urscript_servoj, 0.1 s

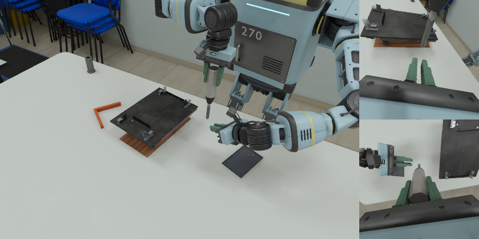R joints 108 11 -82 86 -87 99 65, 461 0 345, 0 0 -100, 19 -98 0, 33. L joints 74 33 -78 79 -53 59 -83, 472 45 161, -22 -84 -50, -97 25 0, 10. Torso joints 491. Base. Camera 1107 371 826, -59 -46 -67, -63 77 3
servoj([1.8892, 0.1920, -1.4300, 1.5068, -1.5099, 1.7295, 1.1380]) # right
rq_move(178) # right
servoj([1.2880, 0.5829, -1.3628, 1.3721, -0.9201, 1.0327, -1.4553]) # left
rq_move(232) # left
set_torso([0.491])
set_base([0.000, 0.000, 0.0000])

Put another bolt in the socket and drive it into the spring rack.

servoj([1.8880, 0.2290, -1.4244, 1.5629, -1.5025, 1.7333, 1.1581]) # right
rq_move(253) # right
servoj([1.3151, 0.6152, -1.4035, 1.4395, -0.9967, 1.0002, -1.4220]) # left
rq_move(229) # left
